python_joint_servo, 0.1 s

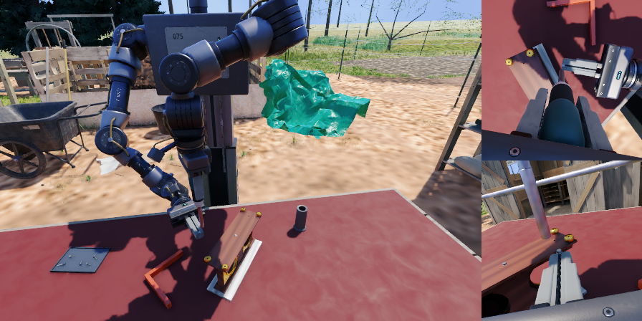R joints 38 11 -113 69 57 -17 -126, 536 38 145, 82 57 -11, 57 -82 0, 2. L joints 98 3 -114 84 -68 10 -70, 541 51 304, 0 0 -100, -87 -49 0, 35. Torso joints 908. Base. Camera 1036 199 665, -88 -5 -48, -5 100 -2
right.servo_j([0.656, 0.185, -1.979, 1.197, 0.994, -0.299, -2.199])
right.gripper.move(0.002)
left.servo_j([1.705, 0.051, -1.990, 1.459, -1.178, 0.176, -1.216])
left.gripper.move(0.035)
torso.move(0.908)
base.move(0.000, 0.000, 0.000)

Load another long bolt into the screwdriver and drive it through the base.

right.servo_j([0.660, 0.185, -1.976, 1.200, 0.986, -0.303, -2.196])
right.gripper.move(0.000)
left.servo_j([1.706, 0.053, -1.989, 1.462, -1.179, 0.176, -1.215])
left.gripper.move(0.025)
